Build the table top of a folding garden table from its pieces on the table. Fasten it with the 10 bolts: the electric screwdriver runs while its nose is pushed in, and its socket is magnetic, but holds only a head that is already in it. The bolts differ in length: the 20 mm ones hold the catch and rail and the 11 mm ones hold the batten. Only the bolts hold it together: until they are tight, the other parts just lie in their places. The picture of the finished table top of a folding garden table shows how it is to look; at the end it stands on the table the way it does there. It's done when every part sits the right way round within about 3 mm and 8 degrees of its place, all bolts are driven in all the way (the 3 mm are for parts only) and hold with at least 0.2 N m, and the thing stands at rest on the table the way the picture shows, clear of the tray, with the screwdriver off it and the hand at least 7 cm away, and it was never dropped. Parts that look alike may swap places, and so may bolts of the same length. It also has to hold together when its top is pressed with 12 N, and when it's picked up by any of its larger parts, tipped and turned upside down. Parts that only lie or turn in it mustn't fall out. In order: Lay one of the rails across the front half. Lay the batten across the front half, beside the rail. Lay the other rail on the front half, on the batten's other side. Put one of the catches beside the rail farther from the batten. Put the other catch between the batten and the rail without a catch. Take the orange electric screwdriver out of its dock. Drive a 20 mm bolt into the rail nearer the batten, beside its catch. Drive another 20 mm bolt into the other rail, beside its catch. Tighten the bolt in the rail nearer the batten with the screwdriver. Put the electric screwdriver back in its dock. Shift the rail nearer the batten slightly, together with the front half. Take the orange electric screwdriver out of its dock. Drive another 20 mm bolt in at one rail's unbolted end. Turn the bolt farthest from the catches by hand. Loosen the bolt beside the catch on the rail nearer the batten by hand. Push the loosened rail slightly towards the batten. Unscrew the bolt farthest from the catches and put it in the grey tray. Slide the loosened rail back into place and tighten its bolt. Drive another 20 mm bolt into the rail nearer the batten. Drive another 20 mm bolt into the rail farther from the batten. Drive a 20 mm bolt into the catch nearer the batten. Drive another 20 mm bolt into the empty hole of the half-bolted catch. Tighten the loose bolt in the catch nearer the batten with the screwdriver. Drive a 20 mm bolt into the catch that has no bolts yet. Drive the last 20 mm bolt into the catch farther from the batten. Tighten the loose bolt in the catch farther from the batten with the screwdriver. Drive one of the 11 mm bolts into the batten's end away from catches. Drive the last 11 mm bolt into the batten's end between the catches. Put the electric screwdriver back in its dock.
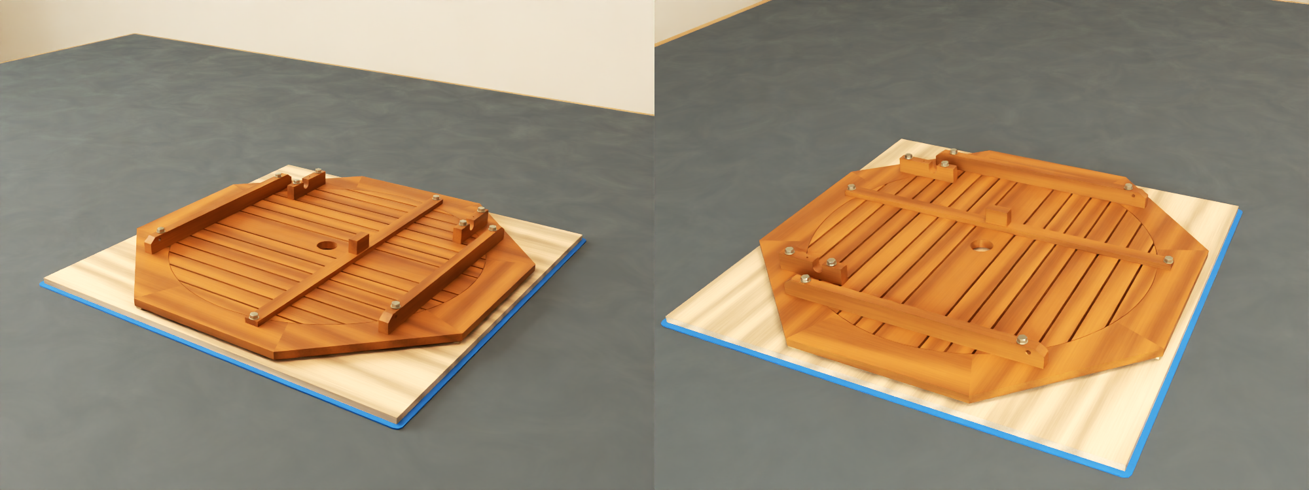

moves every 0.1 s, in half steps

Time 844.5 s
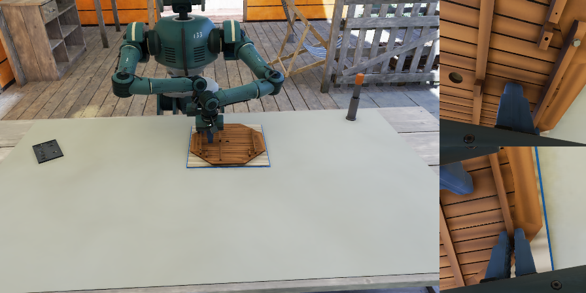C535 R476698567502598482400501496007e404636558 L489698548499597522400499498000e553643575

L500526500
L500530500
L500534500
hold
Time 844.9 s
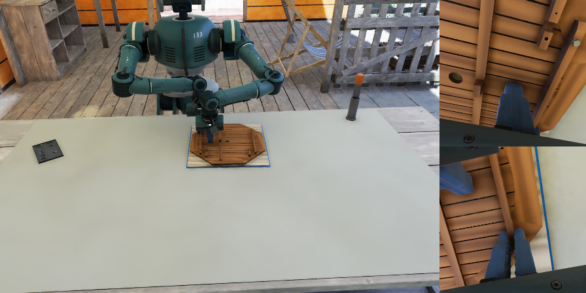C535 R476698567502598482400501496007e404636558 L489698548499597522400499498000e553643575

L500536500
hold
hold
hold
hold
L500534500
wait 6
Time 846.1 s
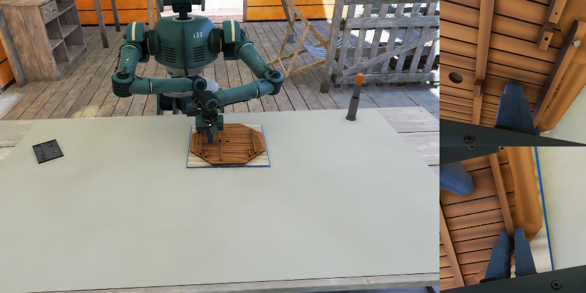C535 R476698567502598482400501496007e404636558 L489698548499597522400500498000e553643575

Le498522508
hold
hold
hold
L500536500
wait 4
R500498500
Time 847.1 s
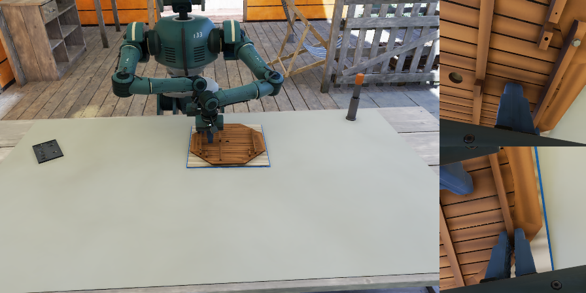C535 R476698567501598481400501496007e404636558 L489698548499597522400500498000e553644576

R500494500
R500492500
R500488500
R500486500
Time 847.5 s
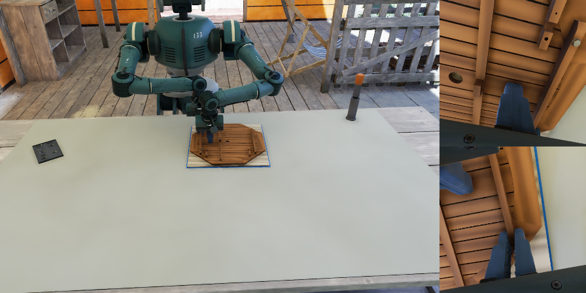C535 R476698567501598482400501496007e404636558 L489698548499597523400500498000e553645576

hold
hold
R502486500
hold
hold
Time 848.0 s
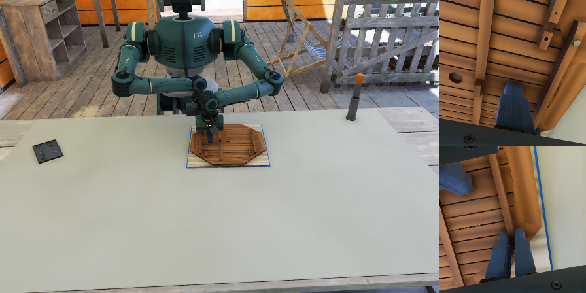C535 R476698567501598482400500496007e404636558 L489698548499597523400500499000e553644576

Re502480496
hold
hold
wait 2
R502490500
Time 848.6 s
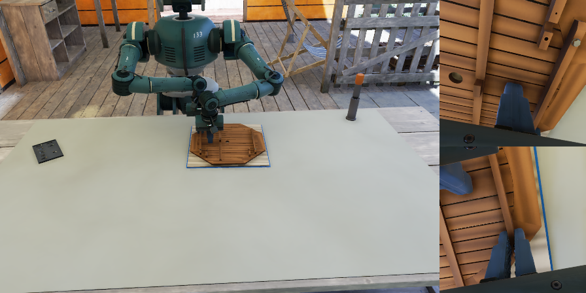C535 R476698567501598482400500496007e404634558 L489698548499597523400500499000e553644576

R502496500
R502500500
R502500500
hold
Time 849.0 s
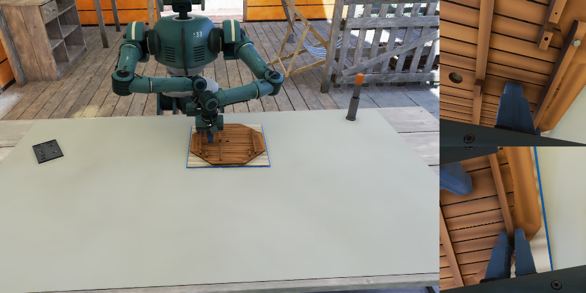C535 R476698567501598481400500496007e404634558 L489698548499597522400500499000e553644576

hold
hold
hold
hold
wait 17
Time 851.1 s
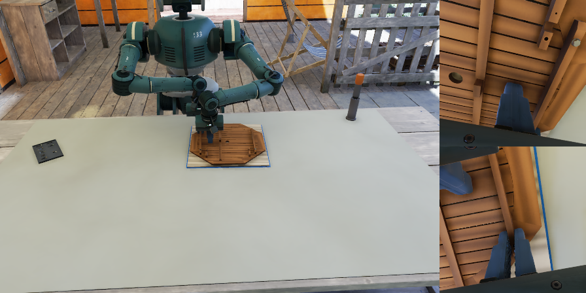C535 R476698567501598481400500496007e404634558 L489698548499597522400500499000e553644576

hold
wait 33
R500500500
R498500500502498500500
hold
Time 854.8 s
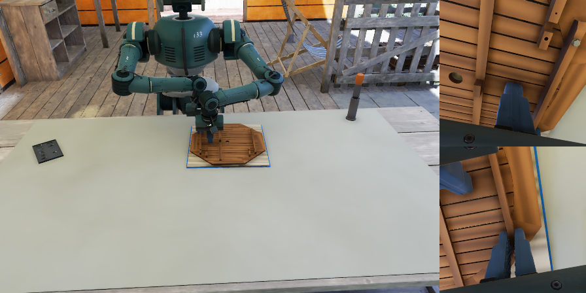C535 R476698567501598481400501495007e404634558 L489698548499597522400500499000e553644576

R498500500502498500500
hold
hold
hold
hold
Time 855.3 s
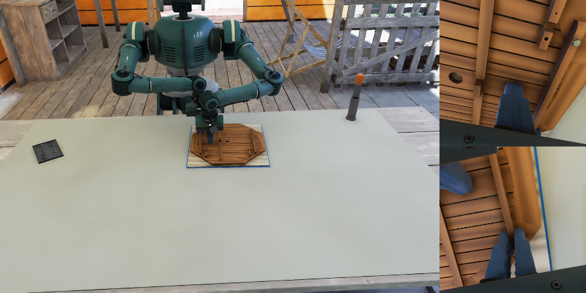C535 R476698567502598481400501495007e404634558 L489698548499597522400500499000e553644576

Re502486496
hold
hold
R498500500502498500500
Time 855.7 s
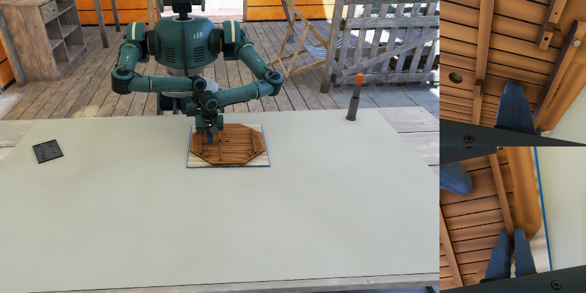C535 R476698567502598481400501495007e404633558 L489698548499597522400500499000e553645576

R496500500502496500500
hold
hold
hold
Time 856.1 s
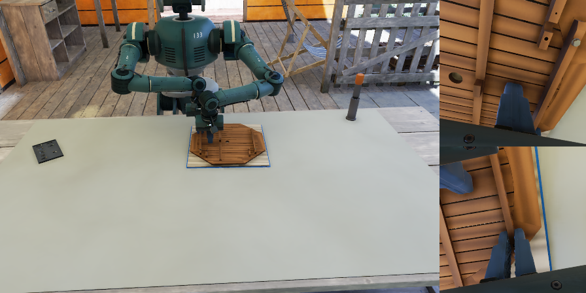C535 R476698567502598481400501494007e404633558 L489698548499597522400499499000e553645576

hold
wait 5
R494500500502496502500
R492500500
hold
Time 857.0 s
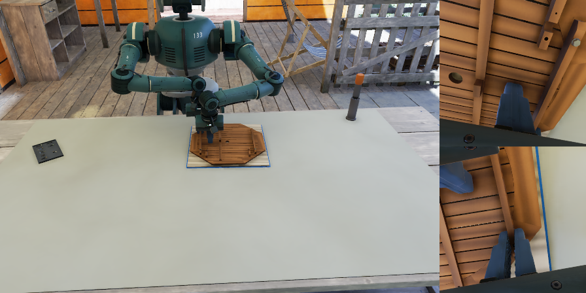C535 R476698567503598482400501493007e404632558 L489698548499597522400499499000e553645576

hold
hold
hold
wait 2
Re498486498
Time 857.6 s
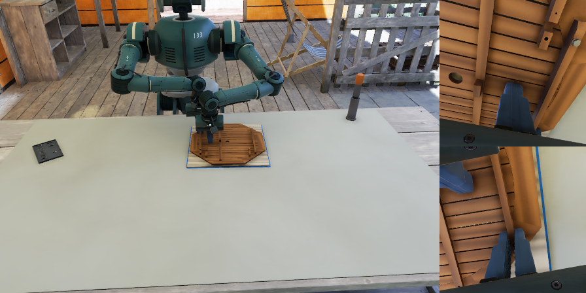C535 R476698567503598482400501493007e403632558 L489698548499597522400499499000e553645576

hold
hold
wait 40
R494500500
R500500500502504502500
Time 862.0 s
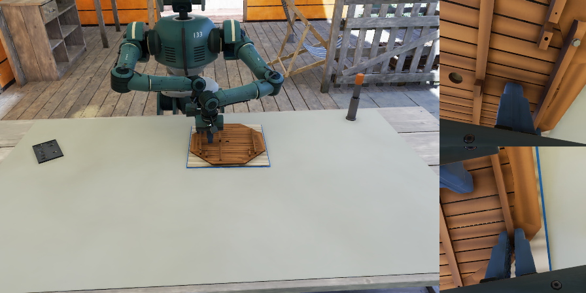C535 R476698567502598482400501493007e404631557 L489698548499597522400499499000e553644576

R504500500502508502500
R506500500
hold
hold
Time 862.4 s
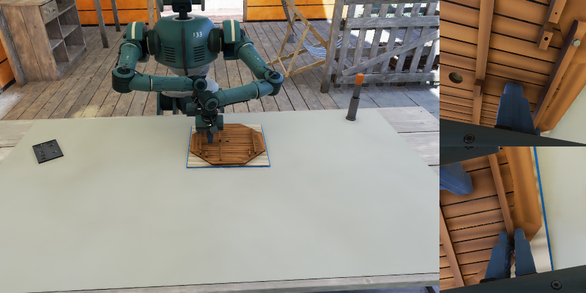C535 R476698567501598482400500496007e405631557 L489698548499597522400500499000e553644576

hold
hold
hold
hold
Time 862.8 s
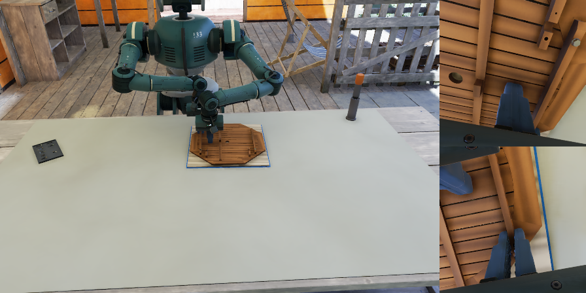C535 R476698567501598482400500497007e405631557 L489698548499597522400500499000e553644576

hold
hold
R504496500
R504490500
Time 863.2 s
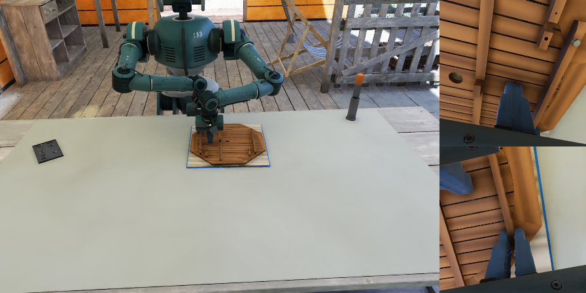C535 R476698567501598482400500497007e405631557 L489698548499597522400500499000e553644576

R506488500
hold
L500536500500500500500
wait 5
R506486500
R506482500
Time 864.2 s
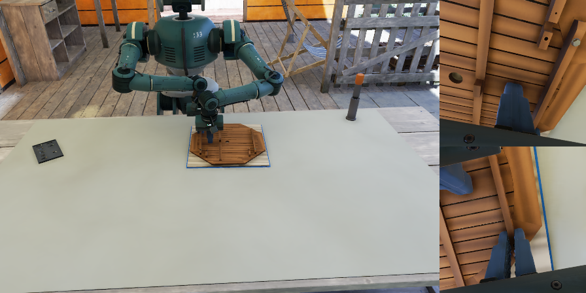C535 R476698567500598482400500497007e405631557 L489698548499597522400500499000e553644576

R506478500
R508478500500500498500
hold
hold
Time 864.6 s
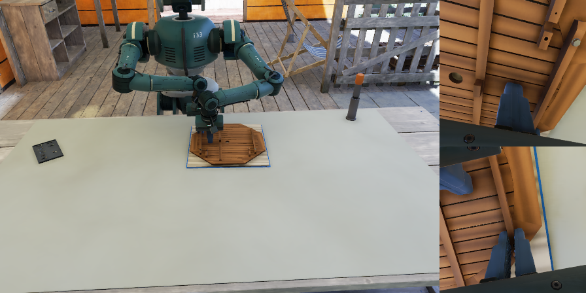C535 R476698567500598482400500497007e405631557 L489698548499597522400500499000e553644576

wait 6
R510480500
R512480501
hold
hold
hold
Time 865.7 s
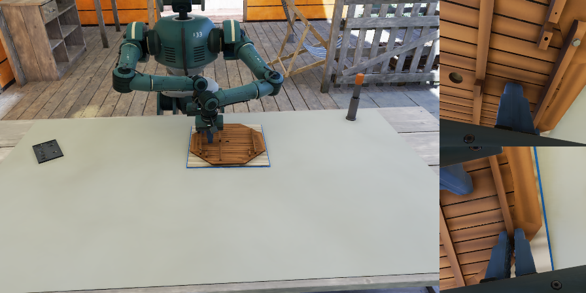C535 R476698567500598482400499497007e406631557 L489698548500597522400500499000e553644576

hold
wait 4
R514480501
R516480501
hold
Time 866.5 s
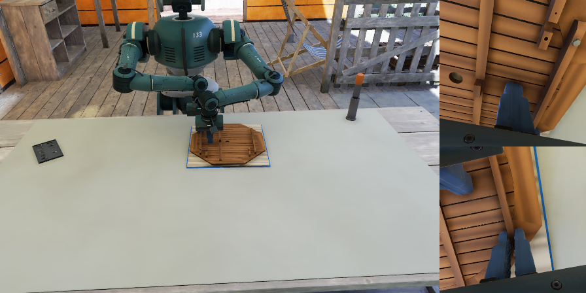C535 R476698567500598482400499497007e406631557 L489698548500597522400500499000e553644576

hold
hold
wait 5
R518480501
R520478501
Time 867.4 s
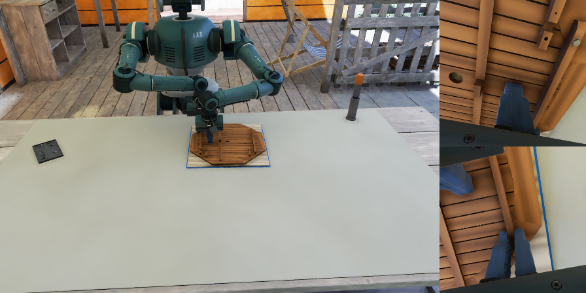C535 R476698567499598482400499497007e406631557 L489698548500597522400500499000e553644576

hold
hold
hold
hold
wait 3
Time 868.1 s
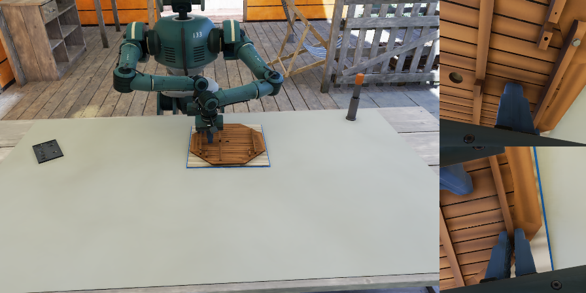C535 R476698567499598482400498497007e406631557 L489698548500597522400500499000e553644576

hold
hold
hold
hold
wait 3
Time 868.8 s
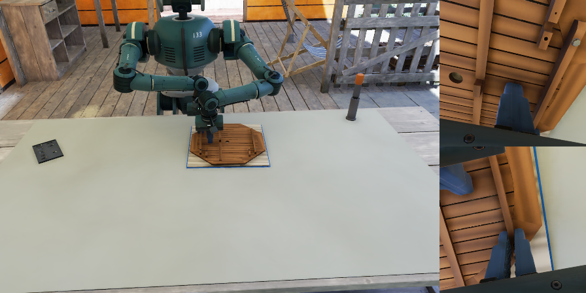C535 R476698567499598482400498497007e406631557 L489698548500597522400500499000e553644576

hold
hold
hold
hold
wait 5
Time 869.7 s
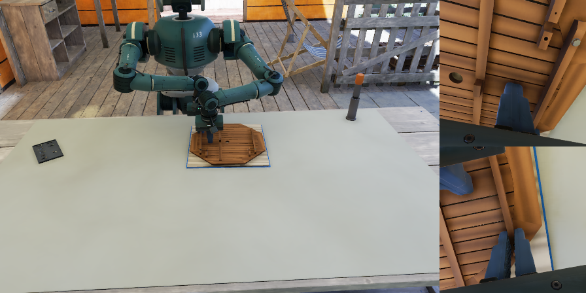C535 R476698567499598482400498497007e406631557 L489698548500597522400500499000e553644576

hold
hold
hold
hold
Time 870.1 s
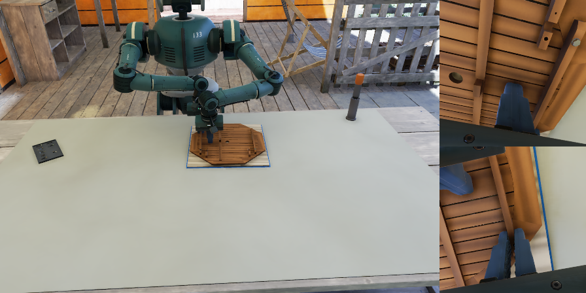C535 R476698567499598482400498497007e406631557 L489698548500597522400500499000e553644576

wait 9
L500538500
hold
L500540500
hold
hold
L500542500
hold
L500540500
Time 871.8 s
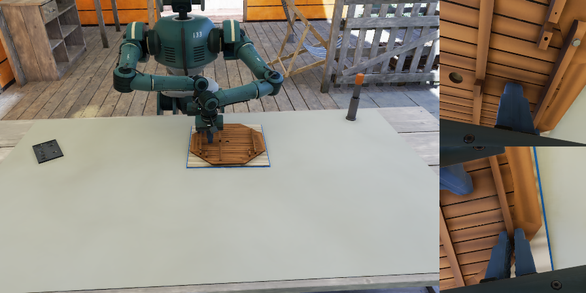C535 R476698567499598482400498497007e406631557 L489698548500597522400500499000e553644576

hold
hold
hold
hold
hold
hold
hold
hold
hold
R520476501
R520474501
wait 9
R520470501
hold
hold
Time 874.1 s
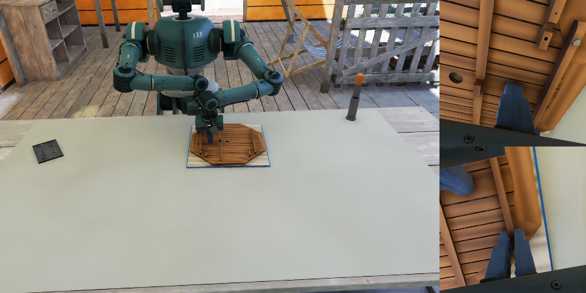C535 R476698567499598482400498497007e406630557 L489698548500597522400500499000e553644576

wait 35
R520474501
hold
hold
hold
hold
hold
hold
hold
hold
hold
hold
hold
R522474501
hold
R524474501
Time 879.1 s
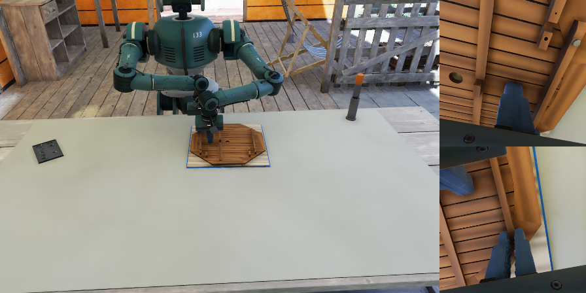C535 R476697567498598482400498497007e407630557 L489698548500597522400500499000e553644576

hold
hold
hold
hold
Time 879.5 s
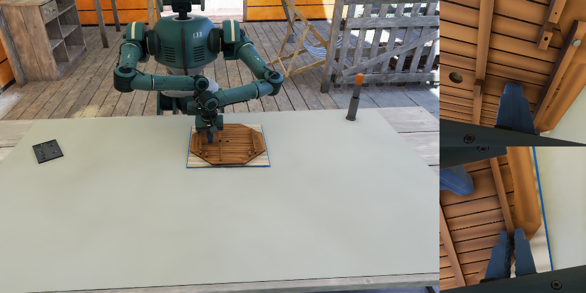C535 R476697567498598482400497497007e407630557 L489698548500597522400500499000e553644576

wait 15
R526474501
hold
hold
hold
hold
hold
hold
hold
hold
hold
R528474501
R530472501
hold
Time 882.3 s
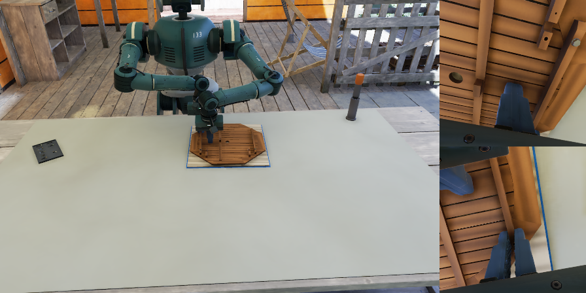C535 R476697567497598482400497497007e407630557 L489698548500597522400500499000e553644576

hold
hold
hold
hold
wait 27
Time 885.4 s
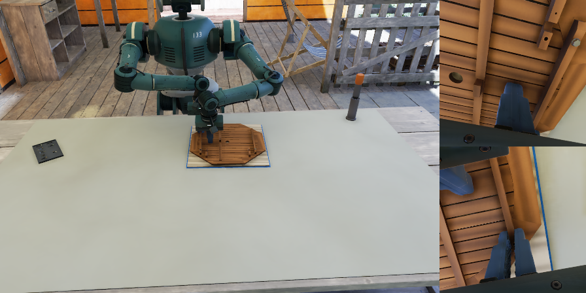C535 R476697567497598482400497497007e408630557 L489698548500597522400500499000e553644576

hold
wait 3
R524478501
R518484501
R510490500
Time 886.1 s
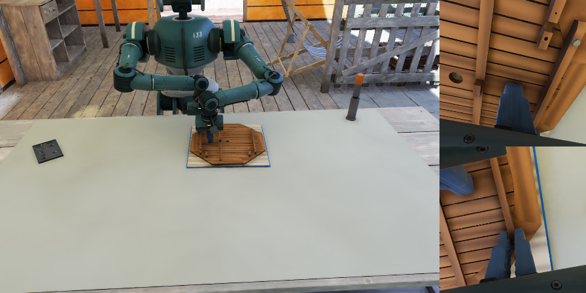C535 R476698567499598482400498497007e407630557 L489698548500597522400500499000e553644576

R504498500
R502500500
hold
hold
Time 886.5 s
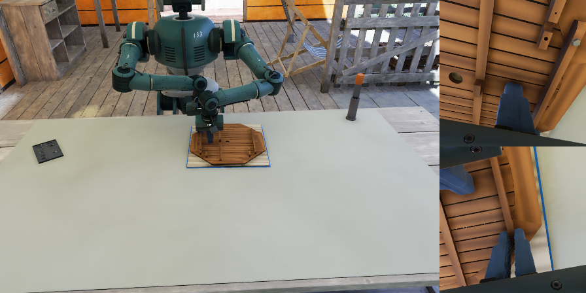C535 R476698567501598482400500497007e405631557 L489698548499598522400500499000e553644576

hold
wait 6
R500500500502500500514
R500500500502500500511
hold
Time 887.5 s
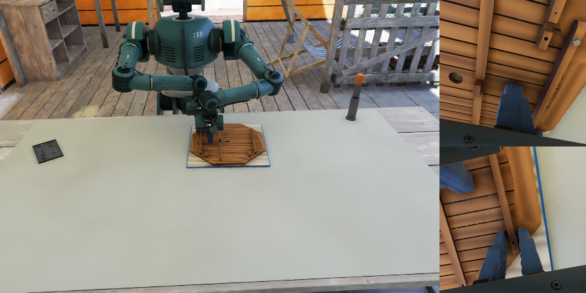C535 R476697567501598482400500497018e405631557 L489698548500598522400500499000e553644576

hold
hold
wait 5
Re502490498
hold
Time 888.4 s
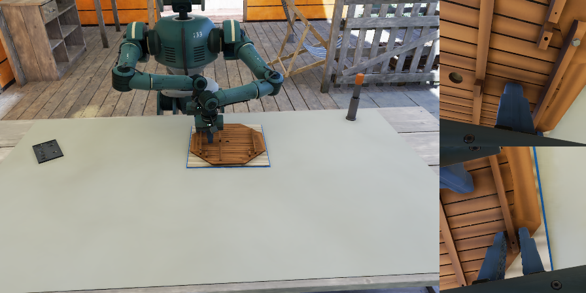C535 R476697567501598482400500497018e405630557 L489698548500598522400500499000e553644576

hold
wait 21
R500500498
R500500500502500500500
R500500502506500500500
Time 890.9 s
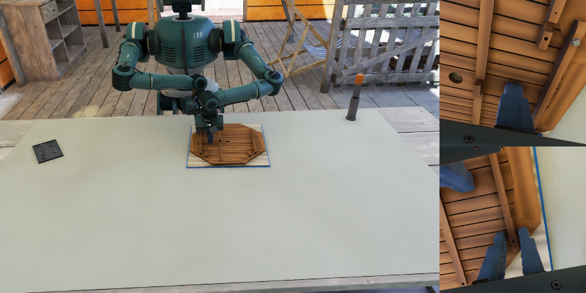C535 R476697568501598482400500497018e405629557 L489698548500598522400500499000e553644576

R500502508510500500500
R501504512514498499500
R499506514516498499500
R497508516516500501500
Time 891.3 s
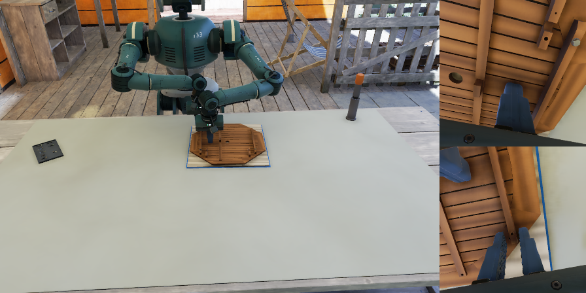C535 R476697571502600491400501496018e404631557 L489698548500598522400500499000e553644576

R499508512514500501500
R502506508510500500500
R500506504508500500500
hold
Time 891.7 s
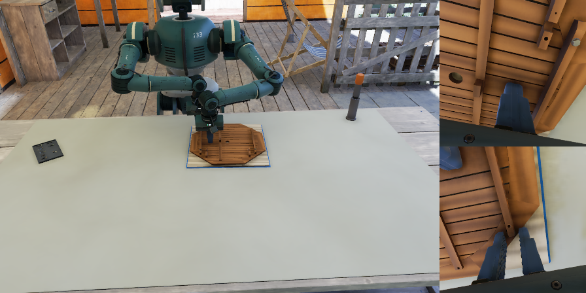C535 R476698574501600499400501496018e404632558 L489698548500598522400500499000e553644576

R500504496
hold
hold
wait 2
Re502492498
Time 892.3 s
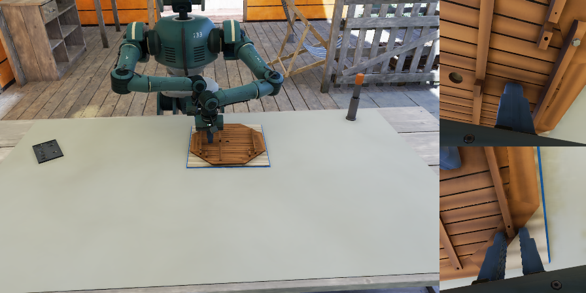C535 R476698574501600500400501496018e404633558 L489698548500598522400500499000e553644576

hold
hold
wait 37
R500504496500500500482
hold
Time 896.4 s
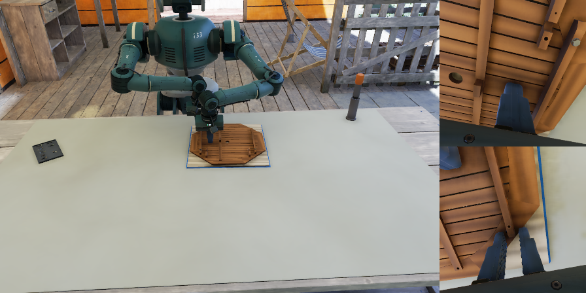C535 R476699573501600499400501496016e404632557 L489698548499598522400500499000e553645576

hold
hold
hold
hold
hold
hold
hold
hold
hold
hold
hold
L500542502
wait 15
R500500498
R500492498502500498500
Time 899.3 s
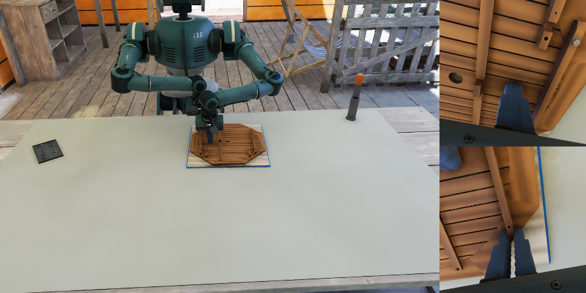C535 R476699573501600499400501496007e404632557 L489698548499598522400500499000e553645576

R500488498
hold
hold
hold
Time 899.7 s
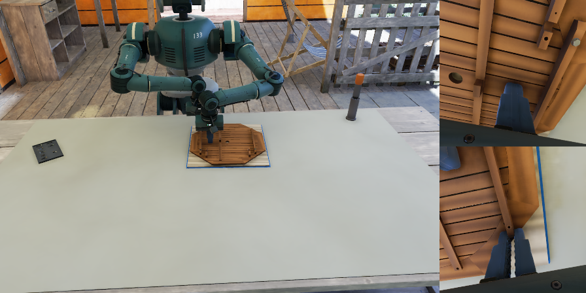C535 R476698573502600500400502496007e403632557 L489698548499598522400500499000e553645576

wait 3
R502484498500500498500
R504478498500500496500
R504476498
hold
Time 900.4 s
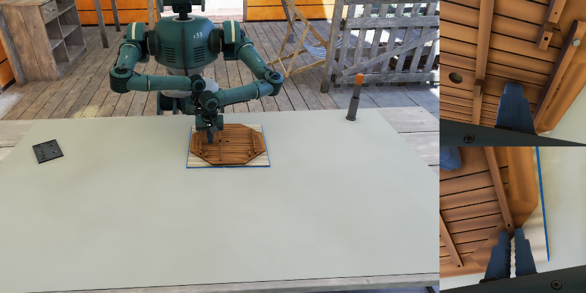C535 R476697574502600500400502496007e403631557 L489698548499598522400500499000e553645576

hold
hold
hold
hold
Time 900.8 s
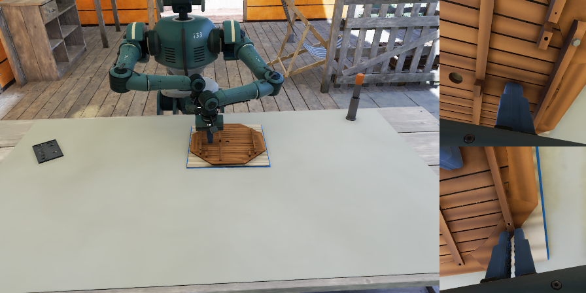C535 R476697574503600500400503496006e403631557 L489698548499598522400500499000e553645576

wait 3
R506488496498500496500
R510488496
R510488494500500496500
hold
